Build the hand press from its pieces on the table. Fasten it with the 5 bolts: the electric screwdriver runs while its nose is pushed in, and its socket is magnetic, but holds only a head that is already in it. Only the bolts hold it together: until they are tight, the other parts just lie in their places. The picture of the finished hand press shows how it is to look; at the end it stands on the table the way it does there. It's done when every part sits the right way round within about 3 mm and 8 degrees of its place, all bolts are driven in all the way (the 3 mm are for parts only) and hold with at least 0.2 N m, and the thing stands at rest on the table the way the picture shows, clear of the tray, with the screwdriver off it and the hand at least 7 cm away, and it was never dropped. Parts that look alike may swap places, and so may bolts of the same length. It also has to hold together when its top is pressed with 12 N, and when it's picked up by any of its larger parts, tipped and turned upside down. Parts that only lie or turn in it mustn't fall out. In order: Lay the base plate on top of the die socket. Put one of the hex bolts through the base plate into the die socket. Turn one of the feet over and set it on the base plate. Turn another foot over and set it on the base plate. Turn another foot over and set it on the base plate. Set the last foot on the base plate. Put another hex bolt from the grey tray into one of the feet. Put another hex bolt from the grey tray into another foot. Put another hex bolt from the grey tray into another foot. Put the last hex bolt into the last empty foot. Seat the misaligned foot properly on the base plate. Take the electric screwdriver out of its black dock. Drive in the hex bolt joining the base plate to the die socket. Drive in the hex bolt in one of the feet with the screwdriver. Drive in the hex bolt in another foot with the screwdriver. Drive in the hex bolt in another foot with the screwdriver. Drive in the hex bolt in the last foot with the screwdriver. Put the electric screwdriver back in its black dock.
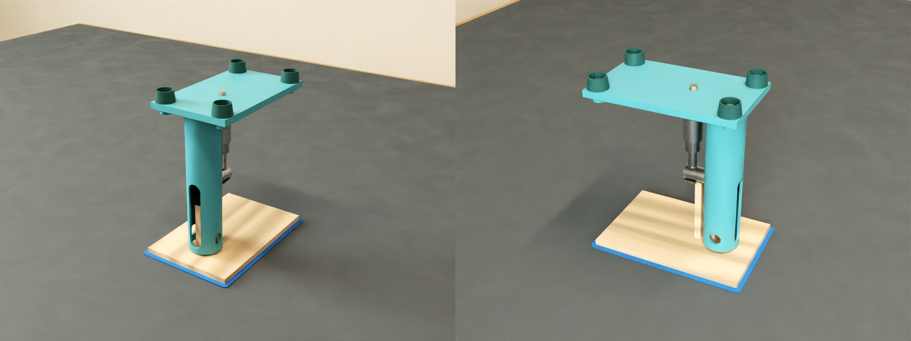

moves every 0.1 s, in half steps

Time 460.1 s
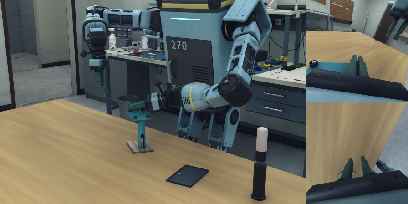C516 R438609707500600500526500597024e426535780 L472622669402519500500499600006e574592612

hold
hold
hold
hold
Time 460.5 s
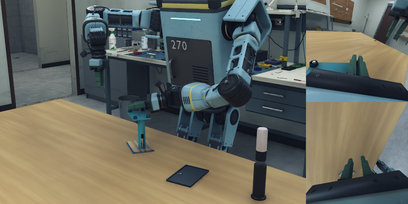C516 R438609707500600500526500597024e426535780 L472622669402519500500499600006e574592612

hold
hold
hold
hold
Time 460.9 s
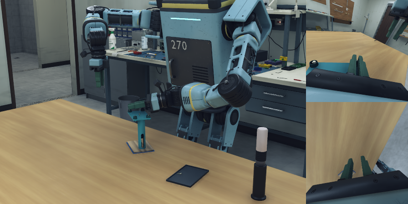C516 R438609707500600500526500597024e426535780 L472622669402519500500499600006e574592612

hold
hold
hold
hold
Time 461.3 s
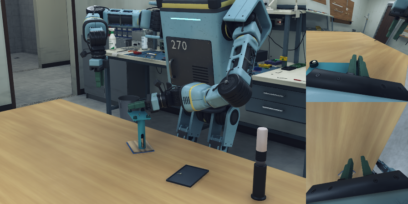C516 R438609707500600500526500597024e426535780 L472622668402519500500499600006e574592612

hold
hold
hold
hold
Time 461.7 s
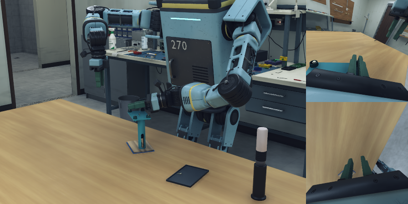C516 R438609707500600500526500597024e426535780 L472622668402519500500499600006e574592612

L501504498
hold
hold
hold
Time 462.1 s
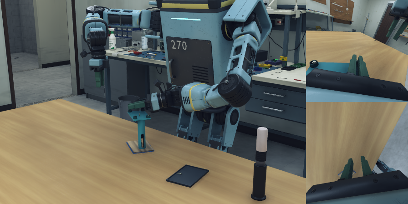C516 R438609707500600500526500597024e426535780 L472622668402519500500499600006e574592612

hold
L501502498
hold
L503500500
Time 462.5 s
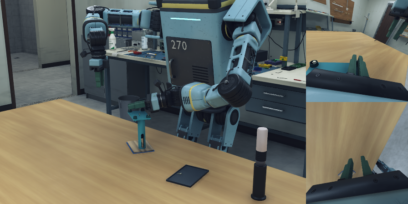C516 R438609707500600500526500597024e426535780 L472622668402520500500499600006e574592612

hold
L502500501
hold
L499500502
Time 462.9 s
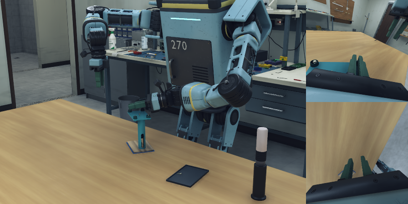C516 R438609707500600500526500597024e426535780 L473622668402520500500499600006e574592611

hold
hold
L498500499
hold
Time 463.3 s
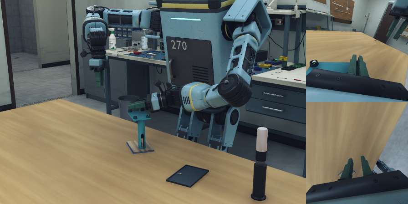C516 R438609707500600500526500597024e426535780 L472622668402520500500499600006e574592612

L501500498
hold
L503500500
hold
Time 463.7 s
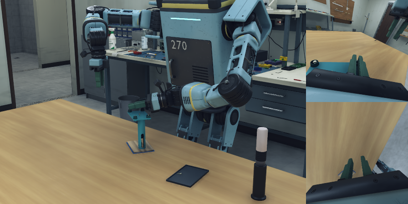C516 R438609707500600500526500597024e426535780 L473622668402520500500499600006e575591611

L502500501
hold
L500500503
L498500503
hold
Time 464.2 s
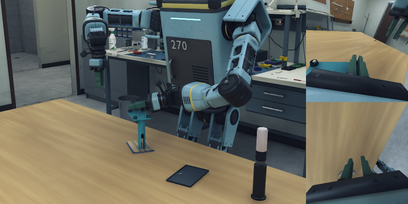C516 R438609707500600500526500597024e426535780 L473622669402520500500499600006e574592612

L496502499
L497502498
L500502497
L501502496
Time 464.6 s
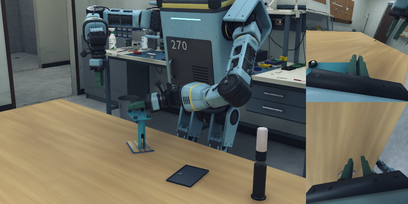C516 R438609707500600500526500597024e426535780 L472622669402520500500499600006e574592612

L502502494
L504502495
L504500501
hold
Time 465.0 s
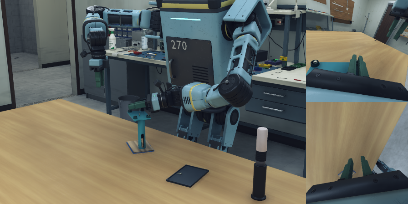C516 R438609707500600500526500597024e426535780 L473622668402520500500499600006e575591611

L500500503
L498500503
L499502502
hold
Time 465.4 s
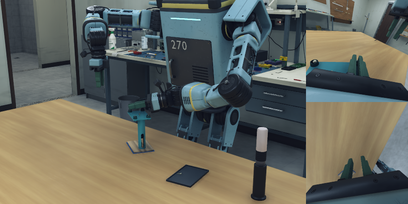C516 R438609707500600500526500597024e426535780 L473623669402520500500499600006e575592612

L500504500
hold
hold
hold
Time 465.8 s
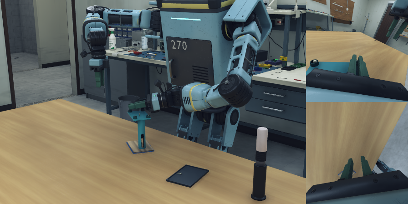C516 R438609707500600500526500597024e426535780 L473622669402519500500499600006e575592612

hold
hold
hold
hold
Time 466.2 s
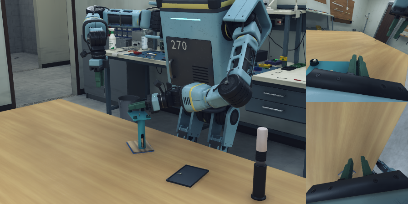C516 R438609707500600500526500597024e426535780 L473623669402520500500499600006e575592612

hold
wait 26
L500498500
hold
L502498501
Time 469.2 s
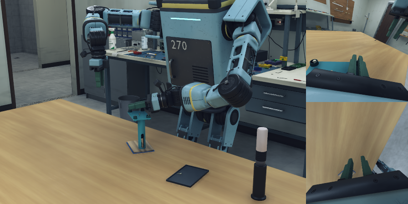C516 R438609707500600500526500597024e426535780 L473623669402520500500499600006e575592612

L503500502
hold
hold
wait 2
L498500499
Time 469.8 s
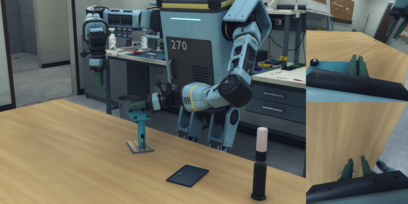C516 R438609707500600500526500597024e426535780 L473623669402520500500499600006e575592612

hold
hold
L497500500
hold
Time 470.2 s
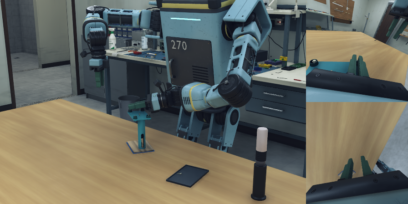C516 R438609707500600500526500597024e426535780 L473623669402520500500499600006e575592612

L499500502
L502500504
L503500502
hold
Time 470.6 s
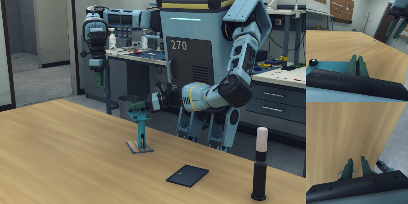C516 R438609707500600500526500597024e426535780 L473623669402520500500499600006e575592612

L503500500
L503500500
L502500497
L499500494
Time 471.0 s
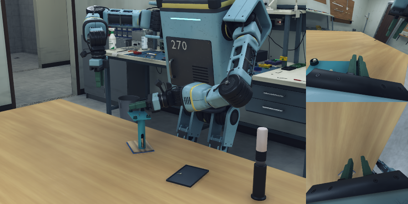C516 R438609707500600500526500597024e426535780 L473623669402520500500499600006e575592612

hold
L496500499
hold
L496500502
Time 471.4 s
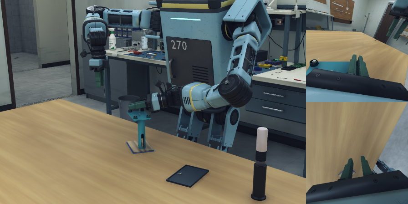C516 R438609707500600500526500597024e426535780 L473623668402520500500499600006e575592612

L498500503
L499500504
L502500504
L503500502
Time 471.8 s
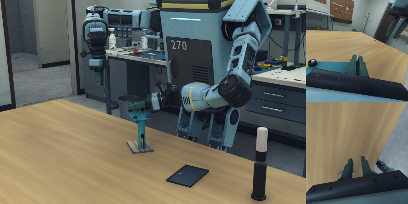C516 R438609707500600500526500597024e426535780 L473623669402520500500499600006e574592612

hold
L501500498
L501500496
L500502497
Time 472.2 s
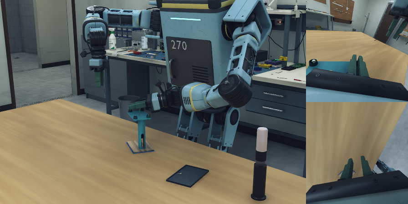C516 R438609707500600500526500597024e426535780 L473623669402520500500499600006e575592612

hold
hold
hold
hold
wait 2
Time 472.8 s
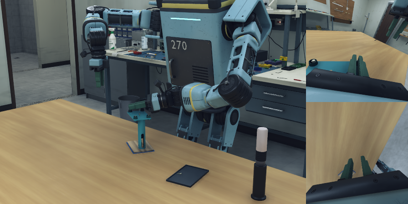C516 R438609707500600500526500597024e426535780 L473623669402520500500499600006e575592612

L500500500500500500515
L500500500500500500507
hold
hold
